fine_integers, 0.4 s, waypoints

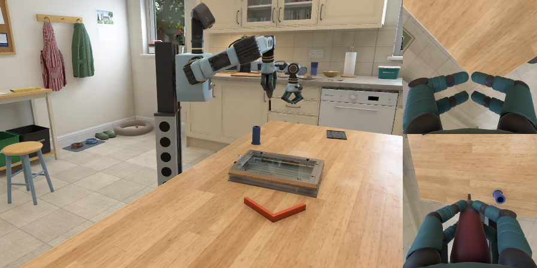R 420 -42 273, 11 20 -97, -36 -90 -23, 8, tips 19 -12 130, 19 12 129, -19 11 129, -19 -12 130. L 598 309 119, 0 0 -100, -93 -38 0, 3, tips 19 10 109, 19 -10 109, -19 -10 109, -19 10 109. Base. Camera 246 -1607 485, -10 95 -28, 99 11 -1
41956,-4160,27271,-28621,5568,-1020,788,1916,-1200,12960,1857,1208,12895,-1857,1148,12874,-1857,-1203,12966,59833,30901,11949,26057,-17499,37,293,1857,954,10889,1857,-959,10859,-1857,-959,10891,-1857,997,10885,0,0,0

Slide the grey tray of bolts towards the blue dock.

41706,-4437,27450,-28604,5562,-1036,0,1811,-198,12554,2057,-790,11894,-1657,-652,11967,-1657,699,12062,59629,30641,12212,26076,-17512,49,319,1857,967,10899,1857,-983,10877,-1857,-983,10909,-1857,1021,10902,929,1655,-620
